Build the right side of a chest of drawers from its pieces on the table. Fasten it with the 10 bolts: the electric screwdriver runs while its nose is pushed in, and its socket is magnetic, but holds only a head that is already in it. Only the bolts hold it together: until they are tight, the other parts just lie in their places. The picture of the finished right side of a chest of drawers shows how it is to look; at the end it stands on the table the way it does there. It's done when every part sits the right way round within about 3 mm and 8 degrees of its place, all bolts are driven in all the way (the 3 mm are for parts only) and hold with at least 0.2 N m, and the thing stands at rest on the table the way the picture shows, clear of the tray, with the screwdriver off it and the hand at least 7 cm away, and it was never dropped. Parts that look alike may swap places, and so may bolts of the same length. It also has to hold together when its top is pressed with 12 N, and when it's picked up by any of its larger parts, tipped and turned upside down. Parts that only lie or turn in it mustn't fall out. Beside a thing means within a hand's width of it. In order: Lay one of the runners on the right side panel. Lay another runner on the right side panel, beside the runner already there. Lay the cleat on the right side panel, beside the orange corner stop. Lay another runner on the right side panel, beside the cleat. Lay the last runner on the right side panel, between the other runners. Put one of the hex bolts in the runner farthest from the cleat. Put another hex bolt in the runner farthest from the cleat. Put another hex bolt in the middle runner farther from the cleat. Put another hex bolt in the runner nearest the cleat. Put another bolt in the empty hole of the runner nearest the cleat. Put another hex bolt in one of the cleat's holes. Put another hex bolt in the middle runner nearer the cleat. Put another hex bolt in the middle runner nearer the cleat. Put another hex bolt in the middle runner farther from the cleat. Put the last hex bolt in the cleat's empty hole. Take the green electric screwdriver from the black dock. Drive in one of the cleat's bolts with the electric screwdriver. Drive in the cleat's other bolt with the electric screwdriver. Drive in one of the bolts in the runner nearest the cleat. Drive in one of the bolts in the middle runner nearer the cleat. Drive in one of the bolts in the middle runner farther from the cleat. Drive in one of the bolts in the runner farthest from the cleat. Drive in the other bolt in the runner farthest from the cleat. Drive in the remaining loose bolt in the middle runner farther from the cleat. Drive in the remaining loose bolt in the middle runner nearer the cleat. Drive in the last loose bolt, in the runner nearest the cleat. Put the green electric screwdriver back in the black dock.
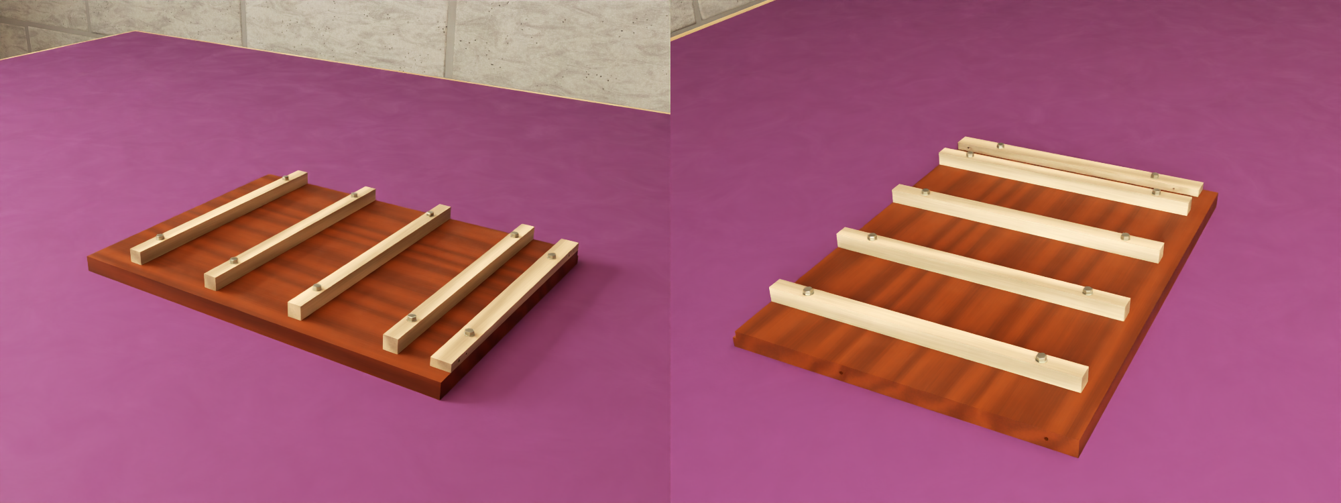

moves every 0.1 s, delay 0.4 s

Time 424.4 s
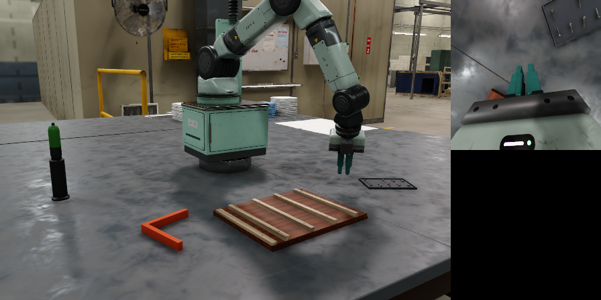C513 R592577517509593537597500476011e546457517

R524505510517491498500
R524507509516491499500
R523510509515492500500
R521513509514493500500
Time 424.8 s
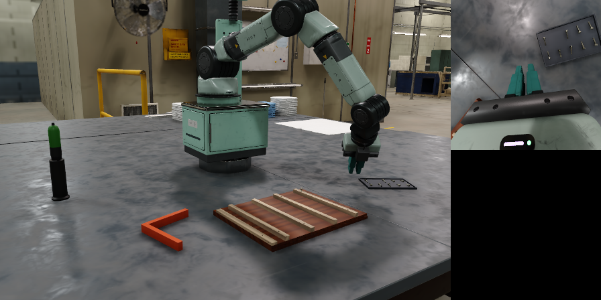C513 R601578522506581559599501489011e549473512

R515515508511494500500
R509515505507496500500
R505511502504498500500
R502506501
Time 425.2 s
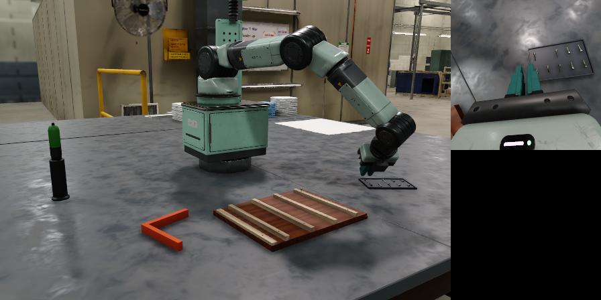C513 R611581525498565576600500502011e556498514

hold
hold
hold
hold
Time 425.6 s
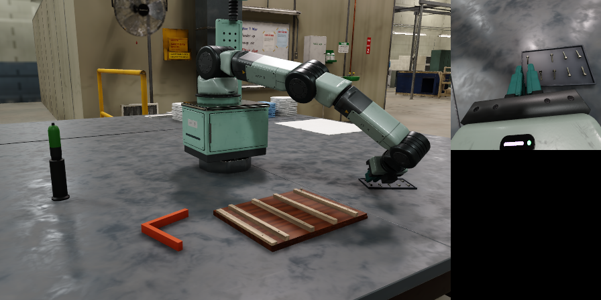C513 R615586527494557582600500507011e559513519

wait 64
R499501500
R499501501
R499502500
R500503500
R501502500
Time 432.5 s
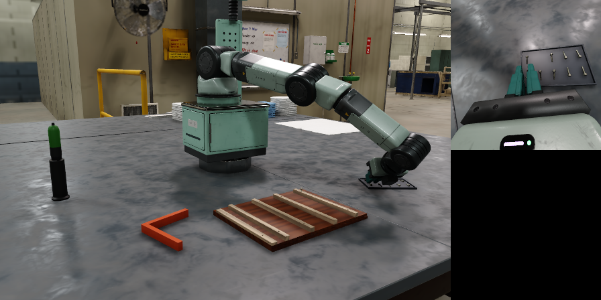C513 R615586527494557582600500507011e559513519

R503501501
R504500500
R503500500
R501501500
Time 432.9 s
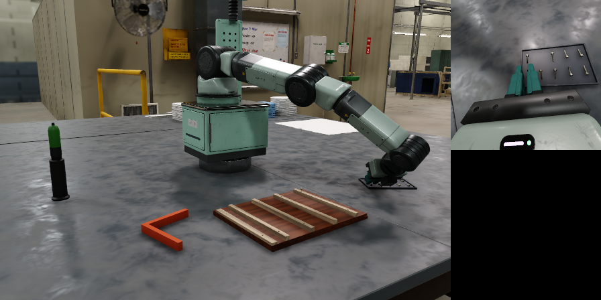C513 R615587527494557582600500507011e559513519

R500502501
R500503500
R500503500500500500489
hold
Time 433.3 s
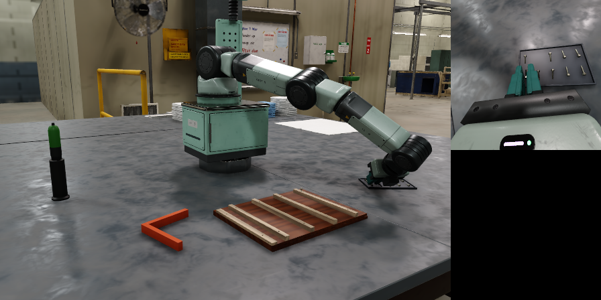C513 R616587527494557582600500507011e560516520

hold
hold
hold
hold
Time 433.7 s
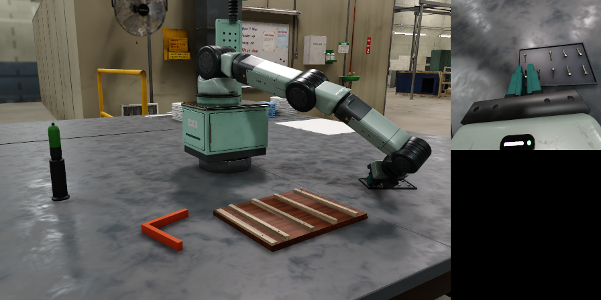C513 R616588527494557582600500507007e560517521

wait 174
R500499500
R500494500
R500488498499501500500
R496481493495504500500
R491476487491508500500
R488478481488510500500
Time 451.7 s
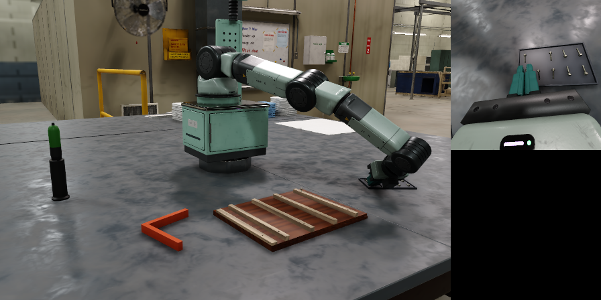C513 R616588527494557582600500507006e560515520

R487484479486511500500
R487488479486511501500
R488490479486511502500e489456502
R487492479486511503500
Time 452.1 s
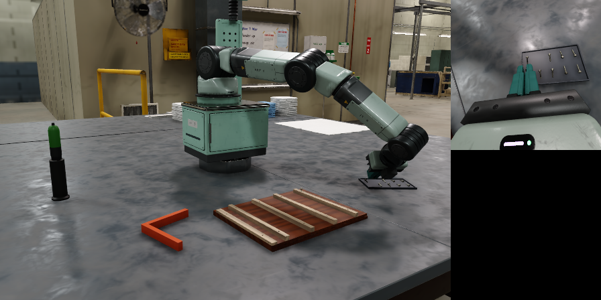C513 R613580523501564576600500499006e555492512

R486494480486511503500
R486495480486512503500
R487496480487512504500
R487497480487511505500
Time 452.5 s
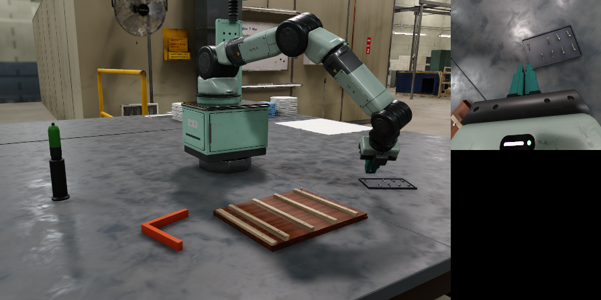C513 R608575514511579560598500482006e549472512

R487498480487511506500
R487498480487511506500
R488498480487511506500
R488499479487512507500
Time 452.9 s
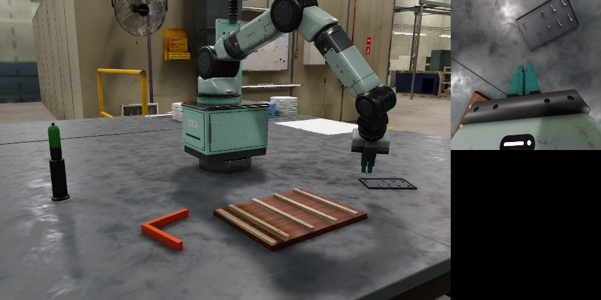C513 R602573506515590541594500465006e547460516

R488500480488511508500
R488501480489511508500
R488500480489511508500
R488501480489511509500
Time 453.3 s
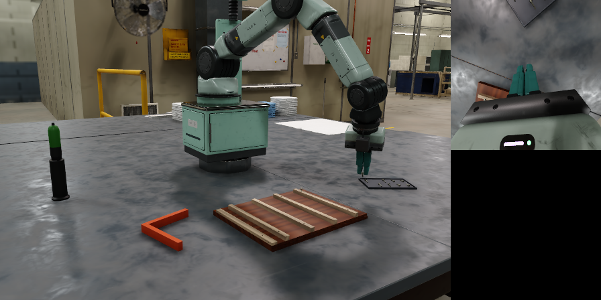C513 R596572497512597520586500449006e550454523

R487503480489512510500
R488504480490512510500
R488504479490512510500
R488505478490511511500
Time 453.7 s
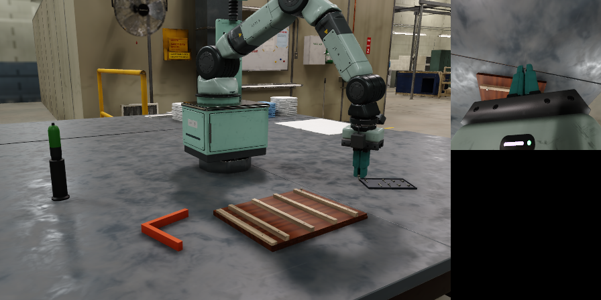C513 R591572488502600502576500435006e556453530

R488506479491511512500
R490507479492512512500
R489509479492512512500
R490512481493510510500
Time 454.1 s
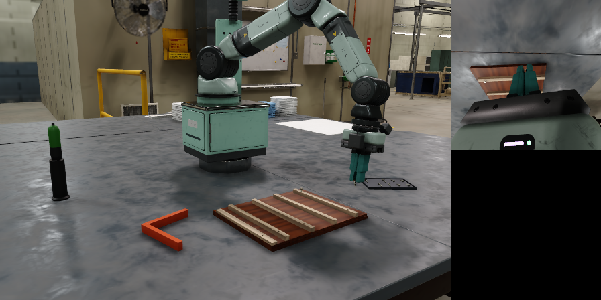C513 R585574479486598488563500422006e565460536

R491513484494508509500
R494513490497505506500
R498512495499502503500
R499507498499501501500
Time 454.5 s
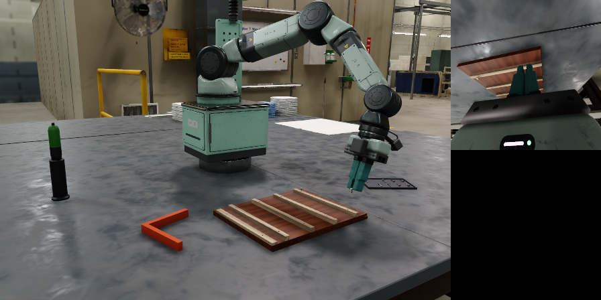C513 R580577470466592481549500413006e572474538

hold
hold
hold
hold
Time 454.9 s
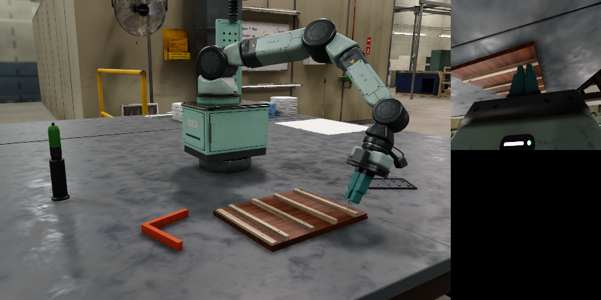C513 R578583466458588480543500410006e573483536

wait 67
R500501499
hold
R499502499
hold
R500502500
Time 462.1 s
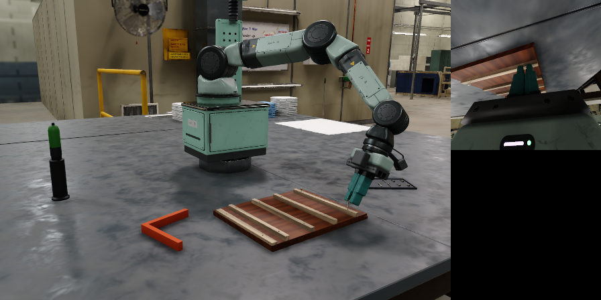C513 R579583466458588479543499410006e573483536

hold
R500502500
R500502500
R500502500
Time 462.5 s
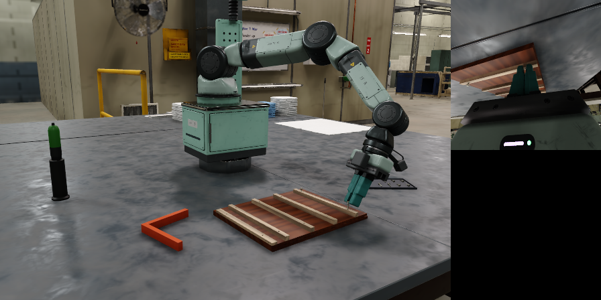C513 R578583465458588479543499410006e573483536

R500502500
R500502500
R500503500
R500503500
